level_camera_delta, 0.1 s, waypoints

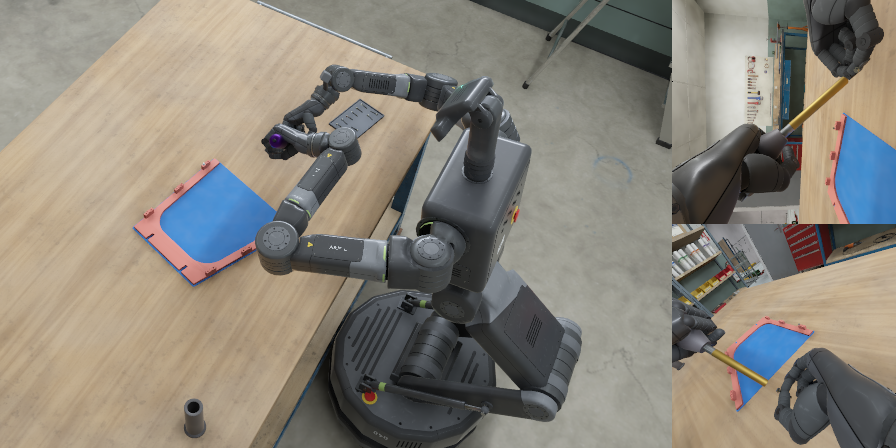R 79 1527 1356, 4 49 -87, -97 22 9, 0, tips 18 41 105, 19 53 107, 6 45 63, -10 43 56, -22 42 51. L -9 1435 1239, -74 62 -27, 51 25 -82, 0, tips 36 -62 103, 20 -35 71, 5 -34 71, -9 -29 68, -21 -28 67. Base. Camera 1631, 10 80 59, 99 -12 0

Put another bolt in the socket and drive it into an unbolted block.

R500500500501501499500t502515491i503487491m500500500r500500500l500500500 L502505505500500499500t499497499i501491486m500490484r498487482l499489482 B501500500
